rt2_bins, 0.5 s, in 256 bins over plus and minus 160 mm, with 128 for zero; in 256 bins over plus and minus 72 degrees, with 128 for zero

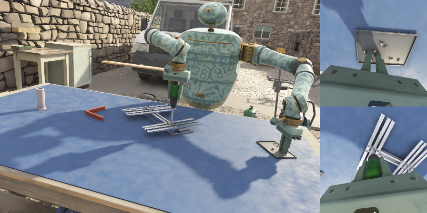R 599 -43 177, 0 0 -100, 2 -100 0, 34. L 547 449 16, 0 0 -100, -93 -37 0, 14. Base. Camera 1591 231 457, -90 -31 -31, -35 93 9

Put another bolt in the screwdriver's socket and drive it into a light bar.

0 128 128 128 128 128 128 198 128 128 128 128 128 128 224 128 128 128
